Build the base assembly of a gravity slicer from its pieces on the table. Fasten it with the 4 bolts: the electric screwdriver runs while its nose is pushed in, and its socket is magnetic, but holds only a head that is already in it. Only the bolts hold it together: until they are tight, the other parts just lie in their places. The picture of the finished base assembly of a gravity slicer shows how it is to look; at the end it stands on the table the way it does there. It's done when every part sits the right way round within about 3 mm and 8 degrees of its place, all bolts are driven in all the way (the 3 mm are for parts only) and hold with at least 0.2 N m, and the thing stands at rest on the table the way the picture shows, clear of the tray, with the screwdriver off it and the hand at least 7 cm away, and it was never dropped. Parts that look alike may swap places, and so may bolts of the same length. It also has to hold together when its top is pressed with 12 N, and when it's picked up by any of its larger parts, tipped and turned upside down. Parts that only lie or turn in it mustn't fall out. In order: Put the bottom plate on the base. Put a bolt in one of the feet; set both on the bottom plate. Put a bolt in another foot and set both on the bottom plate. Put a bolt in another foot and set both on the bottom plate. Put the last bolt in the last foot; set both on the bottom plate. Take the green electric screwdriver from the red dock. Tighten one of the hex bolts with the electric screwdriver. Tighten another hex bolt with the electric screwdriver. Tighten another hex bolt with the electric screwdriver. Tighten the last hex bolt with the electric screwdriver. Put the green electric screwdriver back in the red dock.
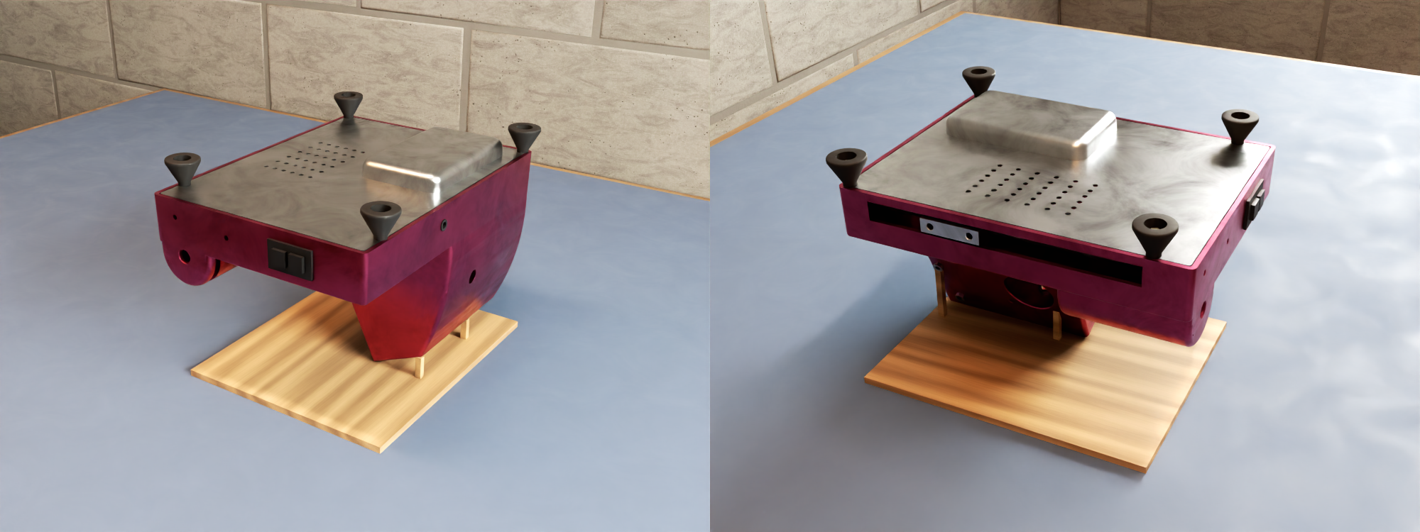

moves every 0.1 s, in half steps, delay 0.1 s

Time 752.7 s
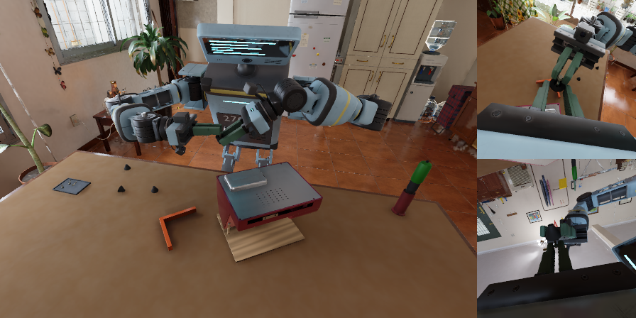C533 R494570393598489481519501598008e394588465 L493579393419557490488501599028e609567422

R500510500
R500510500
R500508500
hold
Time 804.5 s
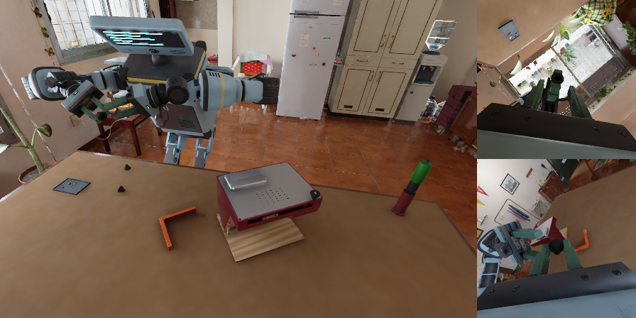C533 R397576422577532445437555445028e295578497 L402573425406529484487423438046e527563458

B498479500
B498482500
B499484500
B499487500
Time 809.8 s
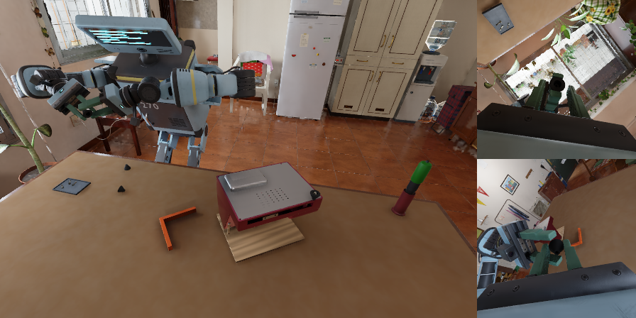C533 R386576425577532445437555445028e284578501 L383575427406530482487424437042e508558459

L501500502501500502460
L500500500500500500462
hold
hold
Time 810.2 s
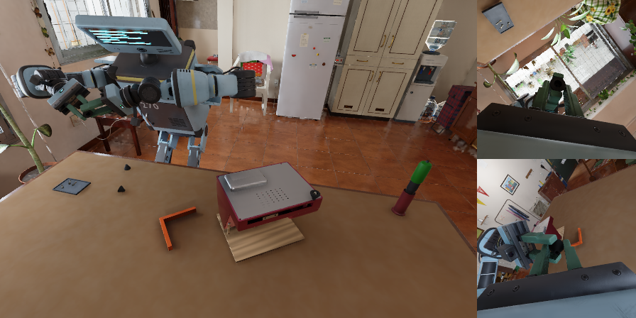C533 R386576425577532445437555445028e284578501 L383575427406530482488424437028e509558459

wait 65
R500500500500500500515
R498500501500500500503
R497500503500500500510
R497498503
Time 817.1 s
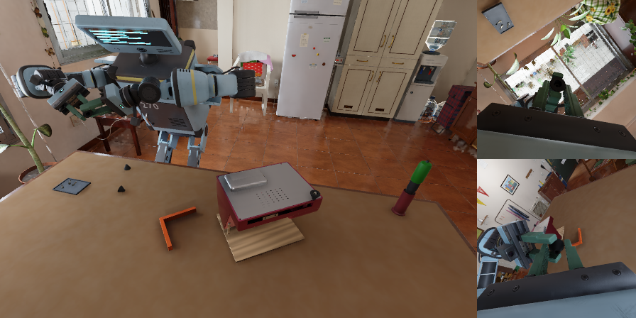C533 R386576426577532445437555445031e283578501 L383575427406530482488424437028e509558459

R494496502500500500513
R487494509
R476490515 L500500500497500500500
R460484527 L500500500490502498500
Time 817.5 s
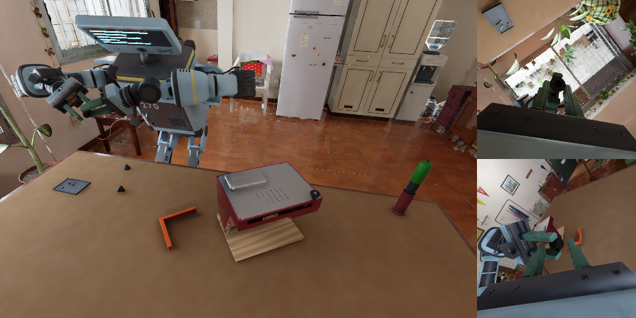C533 R383575427577532445437555445044e281578503 L383575427406530482488423437028e509557459

R448482537503500503500 L500502500481506493500
R439494537509502511500 L500502500474510488500
R438510529516506518495 L500502500470512489500
R441526524520508523500 L502502499467514489500
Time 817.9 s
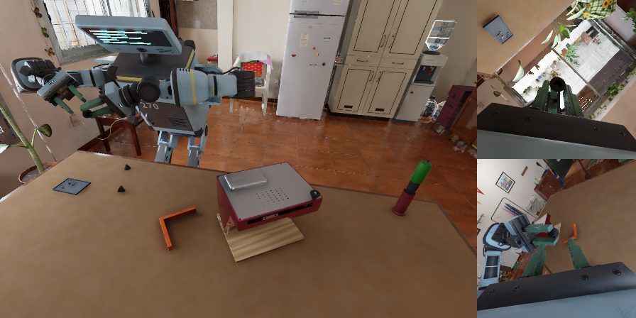C533 R370574435573541445432554450039e275576513 L383575427407532483479414453028e508559458

R445538519522508529496 L503502497467514489500
R446550514523508530500e493480517 L502502499468514488500
R445558510522510529496 L502502499468514488500e497506497
R448572508522510529500e497492508 L500502497467514489500
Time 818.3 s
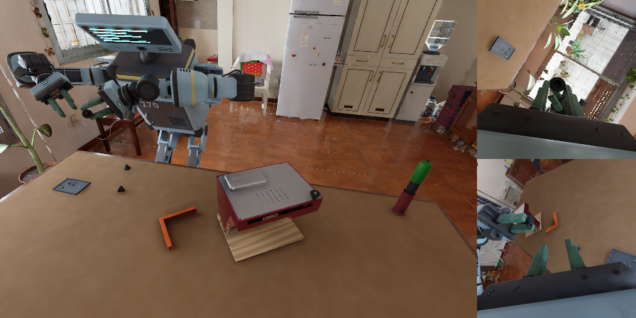C533 R359583438559563449419546463031e273573517 L383575427408536484468408479028e508560457

R450584506525510529496 L502510499468514488500e496516495
R451578505522510529500e500494500 L502494499465516490500
R450598506523510530497 L503510497468516488500
R454590502519510528500 L502496499468516491500
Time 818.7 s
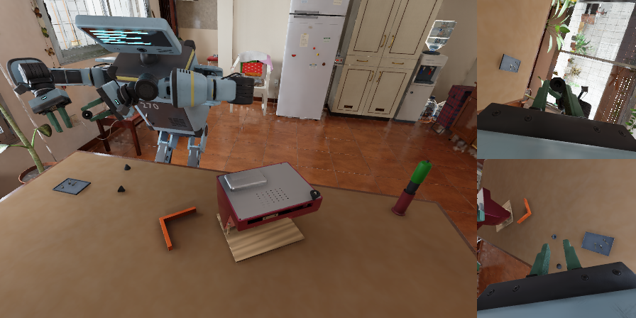C533 R348602440540581458409533476024e273573517 L384576426409539485459409506028e507562456

R460606500520512530500 L502508499470516489500
R468602496519512528500e515510471 L502504499470516489500
R472602495518510527500 L502502499470516489500
R475598498517510525500 L502502499468516491500e496500498
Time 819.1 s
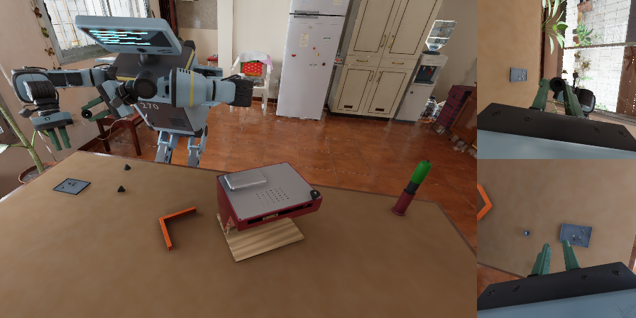C533 R340625440519593469402516488024e276577512 L384577426411543487455417531028e506565455

R479592503515508524500 L502498499467516489500
R484584503513508521500 L502504499470518489500
R489574502510506515500 L499504498470518489500
R494564500506504510500 L500502497468518491500
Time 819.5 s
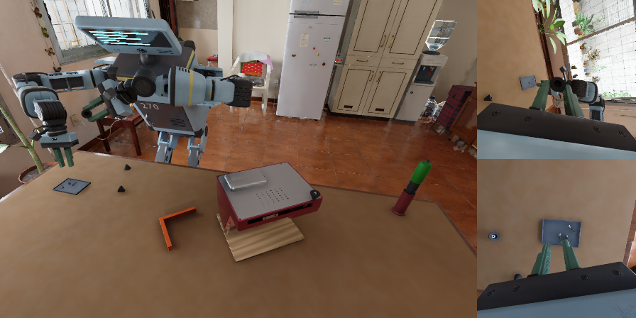C533 R337643440504597478400502494024e280582506 L384577426412547487455431556028e505565455

R496558501 L502502499468518491500
R500544500 L502502499471520491500
R500528500500500500500 L502502499471520491500
R500512500 L503504500470520489500
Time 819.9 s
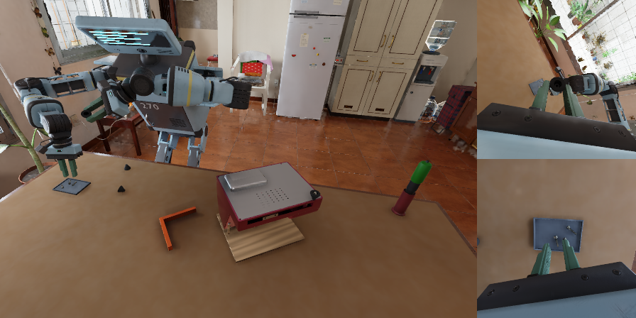C533 R336653440501598479400500495024e281586504 L385578425414550489460449576028e504566454

L503502500468520491500
L500502500471520491500
L500502500471520491500
L502502499471520491500
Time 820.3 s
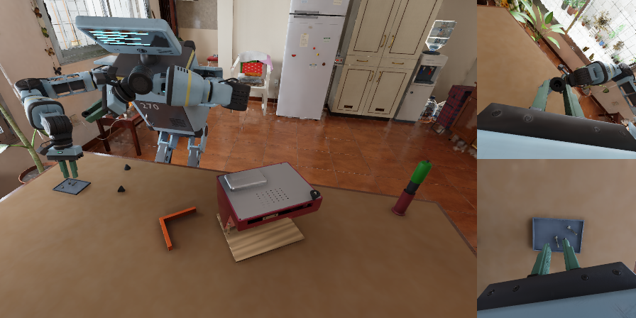C533 R336653440501598479400500495024e281586504 L385578425416553490470471591028e503567453

L503500497471520491500
L502502499471520491500
L500502500472520492500
L500502500479516494500
